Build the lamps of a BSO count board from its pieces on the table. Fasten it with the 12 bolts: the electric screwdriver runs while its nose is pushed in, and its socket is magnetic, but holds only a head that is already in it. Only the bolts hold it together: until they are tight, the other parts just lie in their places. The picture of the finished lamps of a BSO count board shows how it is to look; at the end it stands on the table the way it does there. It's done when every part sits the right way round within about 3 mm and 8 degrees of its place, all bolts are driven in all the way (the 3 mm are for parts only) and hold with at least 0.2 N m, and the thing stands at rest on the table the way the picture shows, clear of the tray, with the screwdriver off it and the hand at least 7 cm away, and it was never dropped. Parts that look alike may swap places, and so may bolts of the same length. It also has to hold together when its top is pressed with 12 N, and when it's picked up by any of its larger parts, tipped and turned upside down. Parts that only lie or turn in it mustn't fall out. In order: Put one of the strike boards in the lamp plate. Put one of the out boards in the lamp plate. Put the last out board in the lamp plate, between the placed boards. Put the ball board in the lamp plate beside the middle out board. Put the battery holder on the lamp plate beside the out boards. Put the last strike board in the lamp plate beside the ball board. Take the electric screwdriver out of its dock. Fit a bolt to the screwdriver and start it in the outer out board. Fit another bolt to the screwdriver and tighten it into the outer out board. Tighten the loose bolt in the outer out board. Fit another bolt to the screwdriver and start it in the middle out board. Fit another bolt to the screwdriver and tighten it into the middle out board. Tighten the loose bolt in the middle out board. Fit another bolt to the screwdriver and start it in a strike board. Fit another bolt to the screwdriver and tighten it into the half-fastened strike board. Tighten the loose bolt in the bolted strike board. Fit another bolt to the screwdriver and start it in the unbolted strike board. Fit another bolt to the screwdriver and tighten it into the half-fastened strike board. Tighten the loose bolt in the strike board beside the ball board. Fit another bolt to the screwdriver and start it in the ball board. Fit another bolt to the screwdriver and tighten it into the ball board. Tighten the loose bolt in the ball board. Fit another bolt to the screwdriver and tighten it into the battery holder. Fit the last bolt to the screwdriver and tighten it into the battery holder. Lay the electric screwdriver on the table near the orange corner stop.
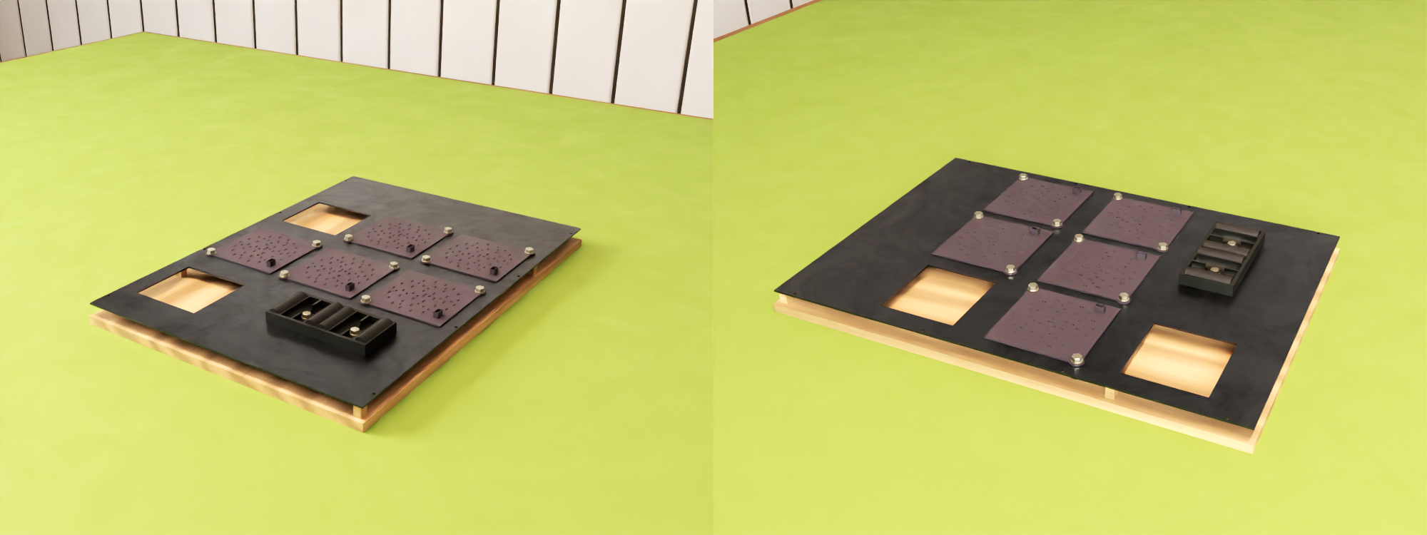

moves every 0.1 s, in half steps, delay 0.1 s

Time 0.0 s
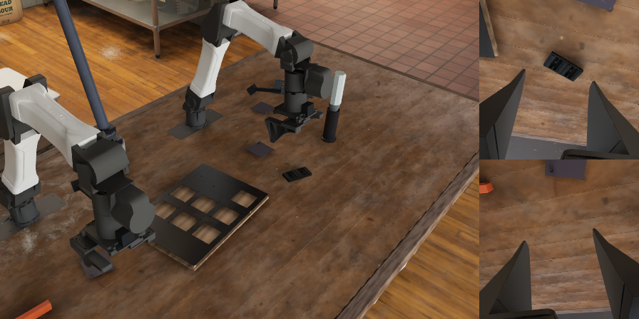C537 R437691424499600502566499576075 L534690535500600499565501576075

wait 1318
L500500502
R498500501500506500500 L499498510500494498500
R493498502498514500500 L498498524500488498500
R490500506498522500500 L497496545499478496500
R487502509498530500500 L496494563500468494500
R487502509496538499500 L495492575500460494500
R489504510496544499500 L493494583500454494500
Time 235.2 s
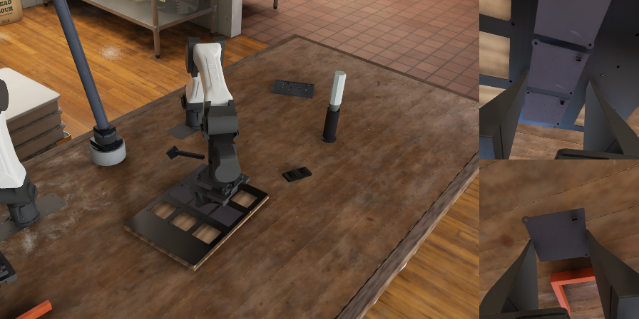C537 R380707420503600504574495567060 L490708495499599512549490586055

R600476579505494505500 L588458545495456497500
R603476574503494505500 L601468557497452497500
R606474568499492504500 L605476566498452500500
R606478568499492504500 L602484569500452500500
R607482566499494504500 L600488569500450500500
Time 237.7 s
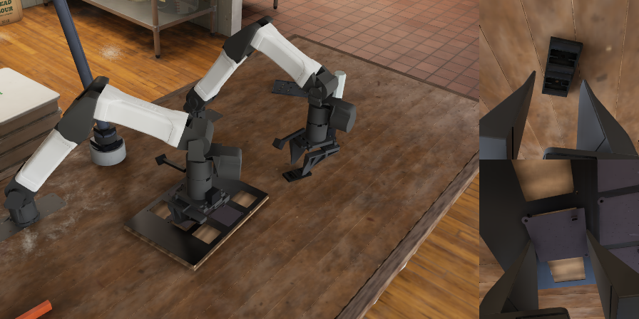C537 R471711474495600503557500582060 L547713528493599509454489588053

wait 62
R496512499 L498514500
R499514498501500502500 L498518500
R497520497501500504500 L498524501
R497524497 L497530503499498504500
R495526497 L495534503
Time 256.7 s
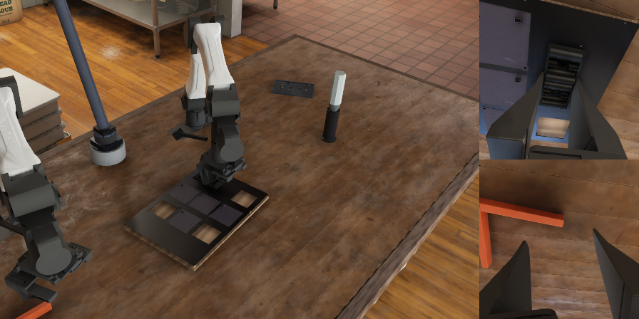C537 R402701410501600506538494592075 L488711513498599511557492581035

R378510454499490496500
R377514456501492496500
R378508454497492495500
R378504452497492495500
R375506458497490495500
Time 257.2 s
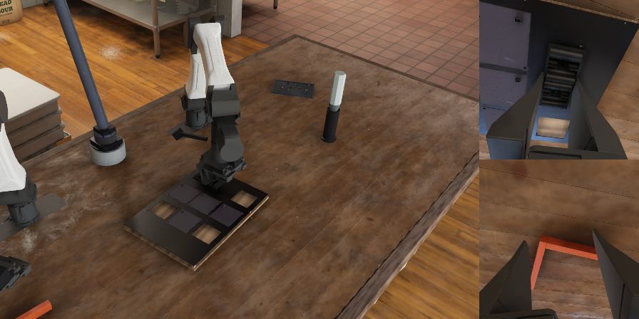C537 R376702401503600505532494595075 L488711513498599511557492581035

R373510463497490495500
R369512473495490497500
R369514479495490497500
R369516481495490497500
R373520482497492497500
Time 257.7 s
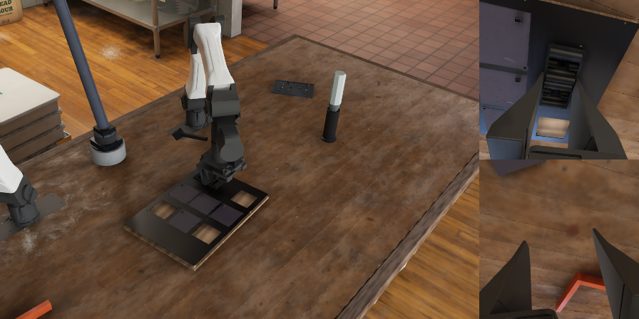C537 R349704396505600503525496597075 L488711513498599511557492581035

R382524484497492497500
R398528488497492497500
R427536496499492498500
R452544500500494498500
R475540500
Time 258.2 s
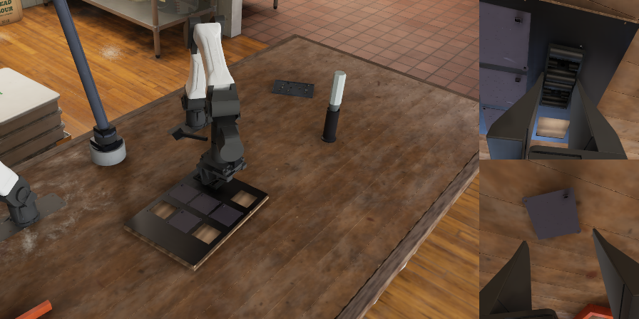C537 R329711394506600502519496598075 L488711513498599511557492581035

R488532499500498498500
R497524503
hold
hold
hold
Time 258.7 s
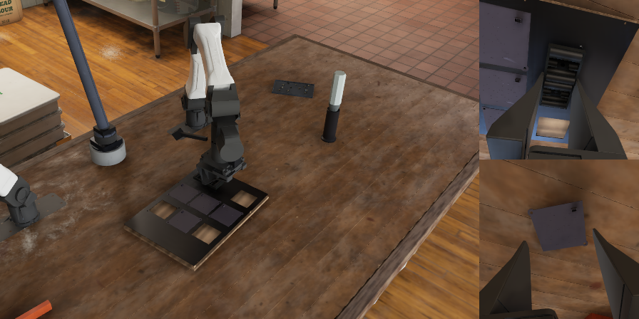C537 R328713394506600502519497598075 L488711513498599511557492581035

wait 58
R501514504 L500508502
R501518504502500499500 L500506500500500500500
R501524504
R499528506 L498510501498500500500
R499530506 L495516503500500500500
R499530506502500500500 L496522507502498500500
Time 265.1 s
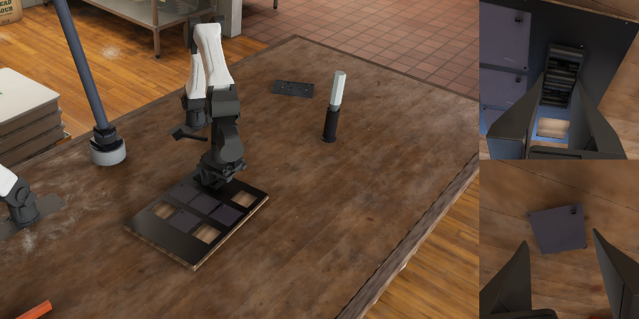C537 R328716395506600502519497598075 L488712513498599511557492582035

R501526504 L497520505
R499522504 L495518503502500500500
L498516501
R499514504 L498514501
R500512506504502499500
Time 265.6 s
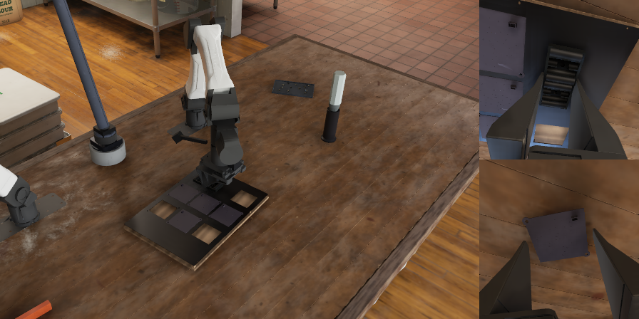C537 R328718394506600502519497598075 L488714513498599511557492582035

R500512506504502499483
hold
hold
R499508504502500500496
hold
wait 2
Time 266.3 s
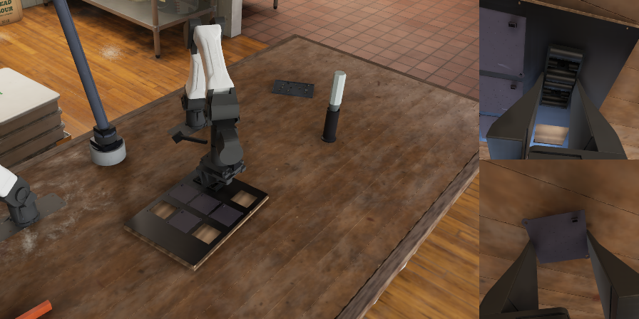C537 R328718395506600502519497598060 L488714513498599511557492582035

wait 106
R499508506504500499515 L498514501502500500514
R499506504502500500500 L498510500502500500510
R500502500500500500500 L500504500500500500500
R497492497498500501500 L499498498498500500500
R497480495 L499494496496500499500
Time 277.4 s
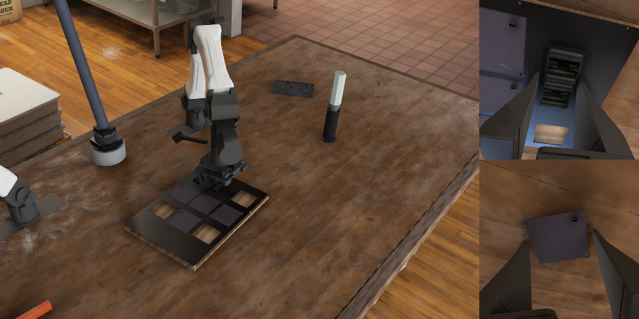C537 R328718395506600502519497598075 L488714513498599511557492582045

R497464495496500501500 L503484497495498497500
R495448495 L508472502491496494500
R496440493 L519458513484494490500
R496442493 L532448527477494486521
R498466500498502501500 L551446544471490482500
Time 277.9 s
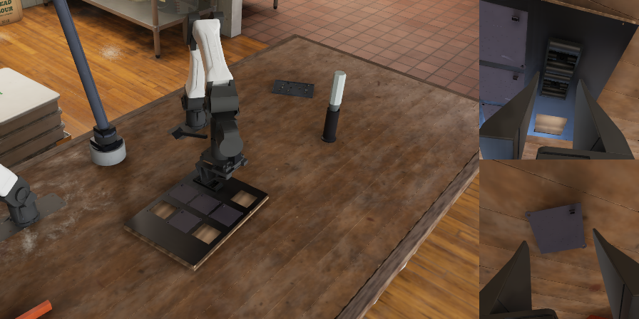C537 R328711395506600502519497598075 L491707515504600501554497584066

R500502506502502499500 L568450559469490478500
R500520506 L577456571467488475500
R501526504 L579460578470488472500
R502526507 L579466578472486470500
L579470578475486467500
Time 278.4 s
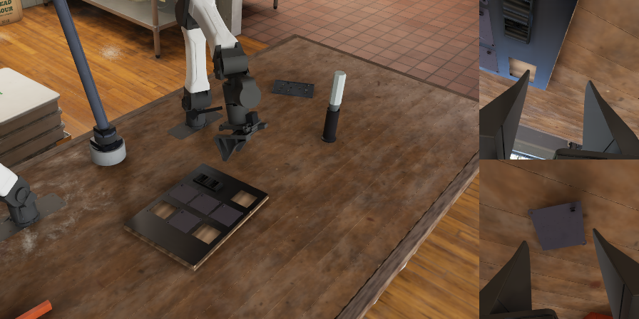C537 R328713395506600501520498598075 L508699529524595479546508588066

L580472576478486465500
L578474576480486464500
R501514504 L578476574483484463500
L576480573485484461500
L576484573490482460500
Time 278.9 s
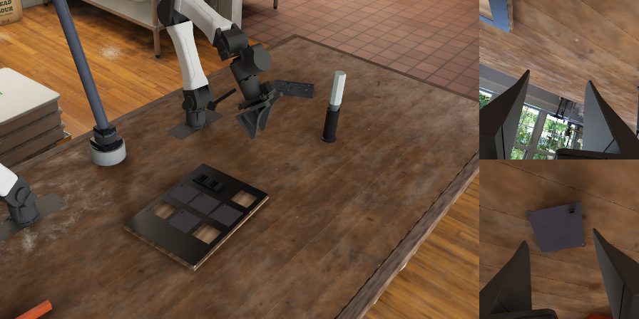C537 R328713395506600502520497598075 L523694542548582470539511592066

L576486573491482461500
L576488573493480461500
L574490573496480460500
L574492573500480461500
L573492570502480461500
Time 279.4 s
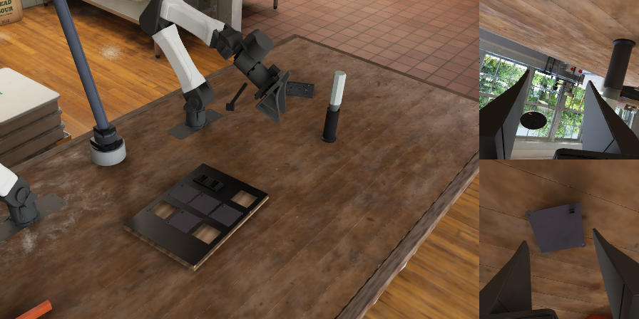C537 R328713395506600502520497598075 L540691556574563476527506596066

L573496568504478462500
L571502568506478462500
L570502557507476463500
L564502541509476463500
L558502525509476465500
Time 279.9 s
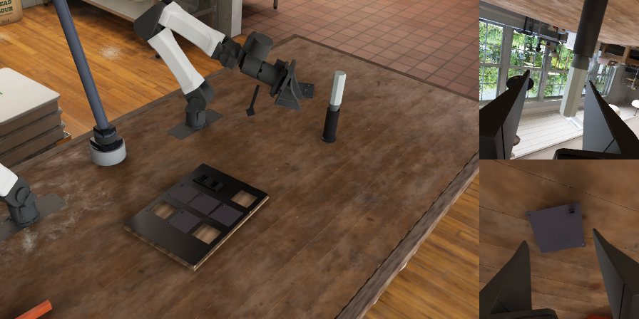C537 R328713395506600502520497598075 L555689568591540491511497599066

L551504519509472465500
L543502509506472467500
L536502503504472468500
L529500501501476473500
L522500502499482481500
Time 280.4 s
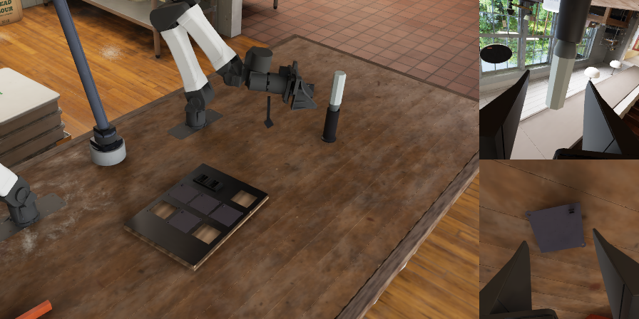C537 R328713395506600502520497598075 L565689570598517511490493599066

L512500501499490487500
hold
L500506502500498498500
hold
hold
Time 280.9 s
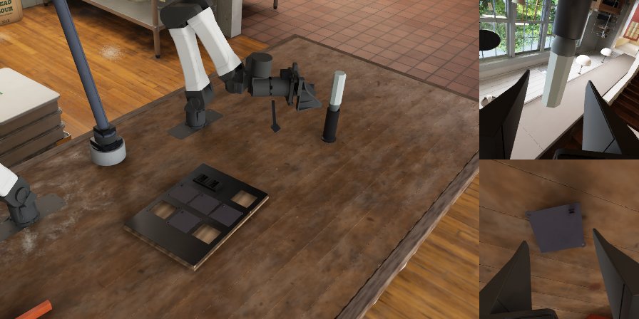C537 R328713395506600502520497598075 L567688570598511515486495599066

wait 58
L508498502
L522492502497500497500
R499512504502500499500 L539492502497500497500
R499516504 L554494508497498497500
R500520502 L562498510499496498500
R501526502502498499500 L562500510
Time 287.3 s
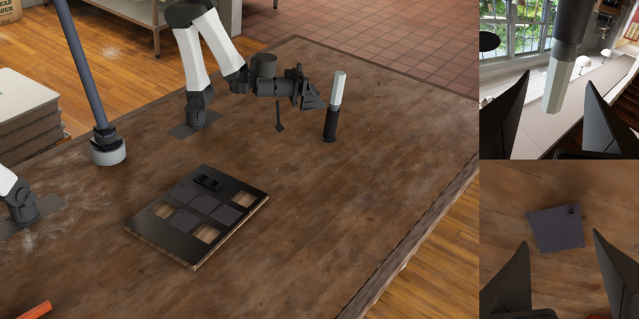C537 R328714395506600502520497598075 L572688571598512516485495599066

R501528502 L556498508499498498500
R501530502 L548496506
R502526500502498500500 L538494504
R500522500 L529492501
R500516502
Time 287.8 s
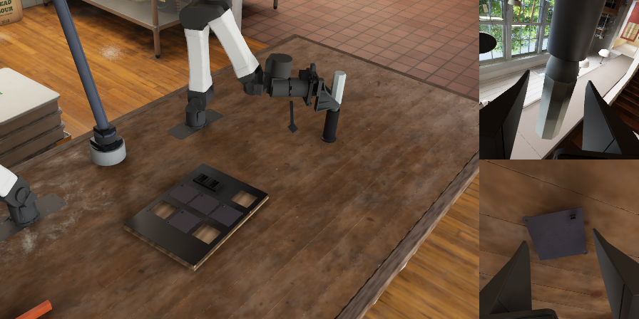C537 R328717395506600502519497598075 L581689573598512517484495599066

R501514502 L512492501
L510492501
hold
hold
R501510504502498499483 L508492500500500498460
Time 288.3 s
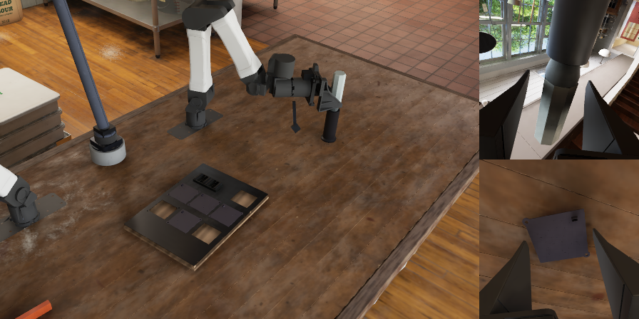C537 R328718394506600502519497598075 L582689573598512517483495599066

L508492500500500498460
L506494500500500498460
R503512503502500499496 L507496498500502498490
L506496500500502498490
L507496498500502498490
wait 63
R501510502
R500498500500500500500
R499476496498502501500
R507458496
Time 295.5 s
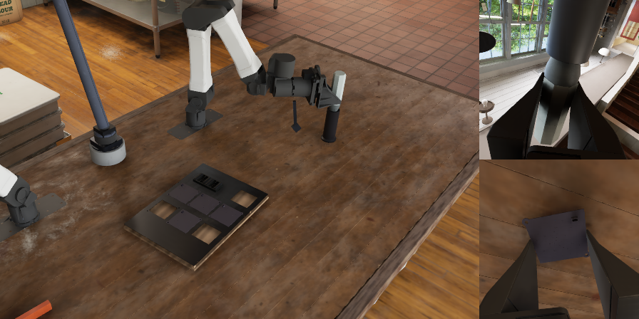C537 R328718395506600502519497598060 L583689573598512517483495598034

R519442497496504501500
R545440501495504503500
R573450512498506501500
R598462521500506502500
R614474531504508501500
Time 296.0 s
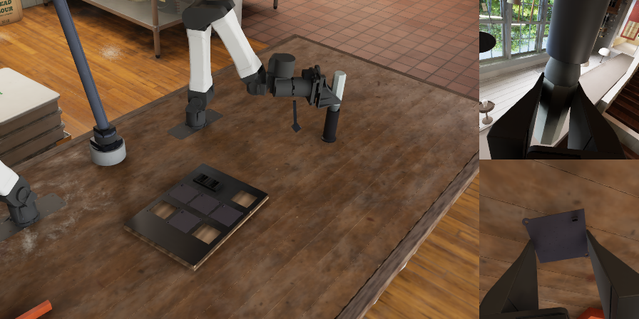C537 R337709395506600501522497598060 L583689573598512517483495598034

R623480536506510500500
R625482536506510500500
R624482538504510501500
R623482542504510501500
R622482548504510501500
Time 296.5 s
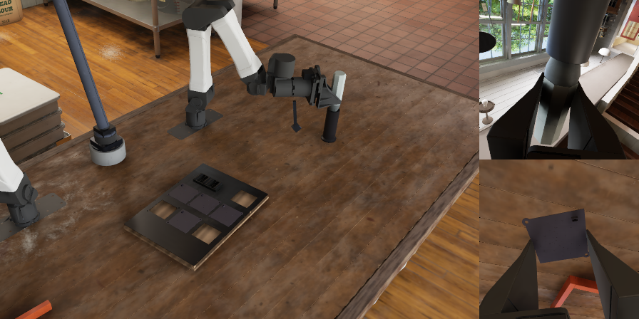C537 R362706401505600504528495596060 L583689573598512517483495598034

R618486555504510501500
R615488560503508503500
R616488565503508503500
R616484563504510501500
R617478559502510500500
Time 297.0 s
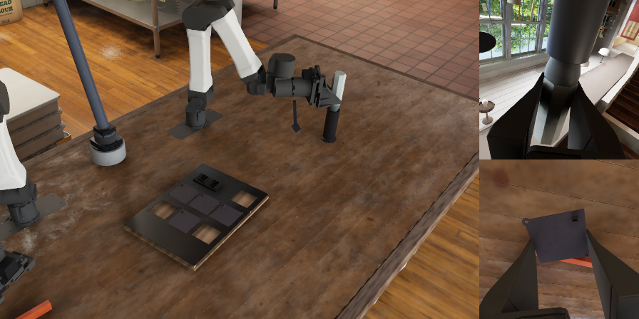C537 R388703411504600505534494594060 L583689573598512517483495598034

R614478562501510502500
R612480564500508502500
R608486569500508502500
R604494576501510502500
R600500585501510504500
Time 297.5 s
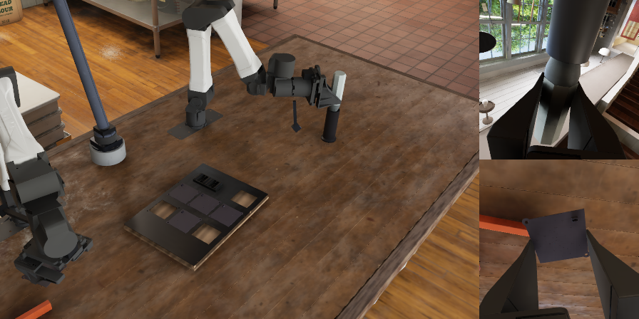C537 R411701425502600506539494592060 L583689573598512517483495598034

R594502592503510505500
R591504596503510505500
R591502596501510504500
R591502597501510504500
R588502601501508504500
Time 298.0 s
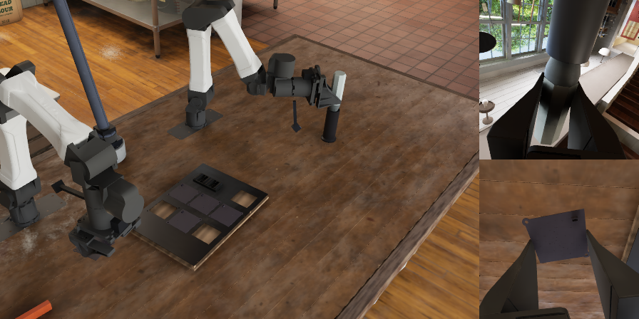C537 R431701444499600507546494589060 L583689573598512517483495598034

R583506604501510504500
R578510609500510502500
R570510613499510504500
R566508614501510504500
R565512608501510502500
